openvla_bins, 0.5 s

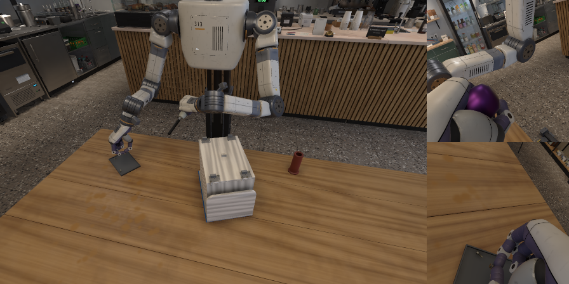R -398 52 955, 12 83 55, -86 36 -36, 0, tips 19 41 106, 20 53 108, 6 44 66, -10 41 59, -21 40 54. L -101 -130 932, -12 39 91, 84 54 -12, 0, tips 36 -65 102, 20 -35 71, 5 -34 70, -9 -32 64, -22 -31 61. Base. Camera 712, 0 -79 -62

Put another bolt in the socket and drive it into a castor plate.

153 124 110 126 92 86 2 128 130 126 129 126 126 128 129 126 128 128 127 127 129 126 128 128 128 128 128 128 0 128 128 128 128 128 128 128 128 128 128 128 128 128 128 128 128 128 128
